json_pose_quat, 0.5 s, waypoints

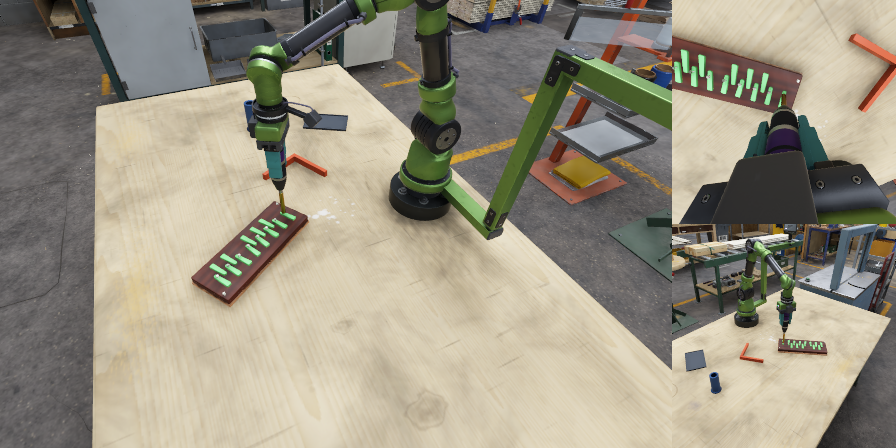R 365 -67 935, 1 0 -100, -49 -87 0, 37. Camera 520 583 1430, -29 -63 -72, -91 41 1
{"arm": {"position": [0.365, -0.067, 0.935], "rotation": [0.001, 0.967, -0.255, 0.003], "gripper": 0.037}}

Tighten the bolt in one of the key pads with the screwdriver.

{"arm": {"position": [0.365, -0.067, 0.930], "rotation": [0.001, 0.966, -0.258, 0.003], "gripper": 0.027}}
